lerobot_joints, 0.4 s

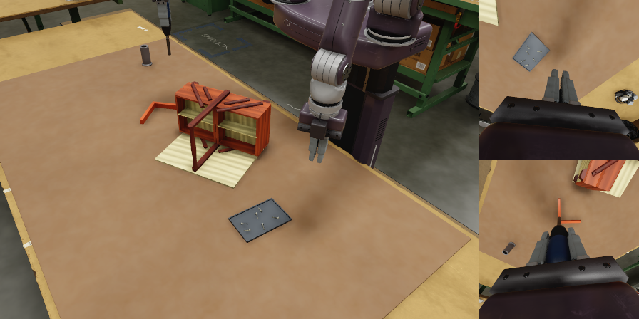R joints 37 28 16 96 0 40 1, 391 -438 348, 0 0 -100, 62 78 0, 34. L joints 16 21 45 94 0 21 15, 391 283 241, -1 0 -100, -51 86 0, 8. Torso joints 862. Base. Camera 944 728 802, -45 -62 -64, -80 59 0
{"right_j1.pos": 37.2, "right_j2.pos": 28.0, "right_j3.pos": 15.5, "right_j4.pos": 96.1, "right_j5.pos": -0.3, "right_j6.pos": 40.0, "right_j7.pos": 1.2, "right_grip.pos": 36, "left_j1.pos": 16.1, "left_j2.pos": 21.4, "left_j3.pos": 44.5, "left_j4.pos": 93.6, "left_j5.pos": -0.1, "left_j6.pos": 20.7, "left_j7.pos": 14.9, "left_grip.pos": 9, "t1.pos": 861.9, "forward.pos": 0.0, "left.pos": 0.0, "turn_left.pos": 0.0}

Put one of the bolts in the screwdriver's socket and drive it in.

{"right_j1.pos": 26.7, "right_j2.pos": 16.4, "right_j3.pos": 20.3, "right_j4.pos": 110.6, "right_j5.pos": -0.1, "right_j6.pos": 32.5, "right_j7.pos": 0.1, "right_grip.pos": 0, "left_j1.pos": 8.7, "left_j2.pos": 38.9, "left_j3.pos": 43.3, "left_j4.pos": 79.0, "left_j5.pos": 0.1, "left_j6.pos": 18.6, "left_j7.pos": 37.3, "left_grip.pos": 10, "t1.pos": 862.0, "forward.pos": 0.0, "left.pos": 0.0, "turn_left.pos": 0.0}
